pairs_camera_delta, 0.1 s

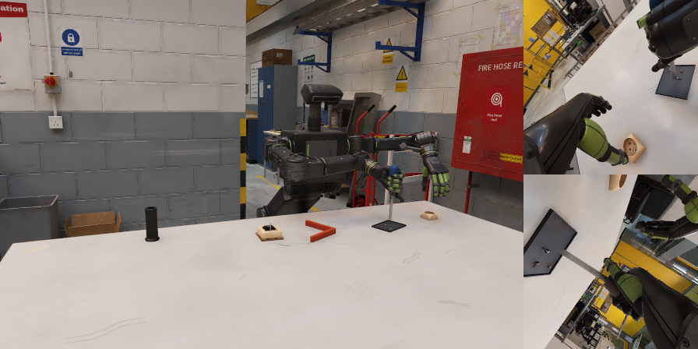R 482 61 1388, -11 43 -89, 99 17 -5, 0, tips 66 96 79, 21 37 83, 6 30 72, -11 29 69, -27 40 74. L 671 66 1524, 0 98 19, -9 -19 98, 85, tips 15 3 125, 21 -97 125, 4 -97 125, -12 -98 122, -28 -97 106. Base. Camera 468, 1 -98 -19

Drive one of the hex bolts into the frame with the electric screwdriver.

R: position x=-15 y=+6 z=-3 rotation rx=+0.9 ry=+0.5 rz=+0.2 thumb thumb_x=-1 thumb_y=+0 thumb_z=+1 index index_x=+0 index_y=-1 index_z=-5 middle middle_x=+0 middle_y=+1 middle_z=-7 ring ring_x=-1 ring_y=+1 ring_z=-6 little little_x=+0 little_y=+0 little_z=-3 | L: position x=+0 y=+0 z=+0 grip=+1 thumb thumb_x=+0 thumb_y=+0 thumb_z=+0 index index_x=+0 index_y=+0 index_z=+0 middle middle_x=+0 middle_y=+0 middle_z=+0 ring ring_x=+0 ring_y=+0 ring_z=+0 little little_x=+0 little_y=-2 little_z=+0 | base forward=+0 left=+0 turn_left=+0.0
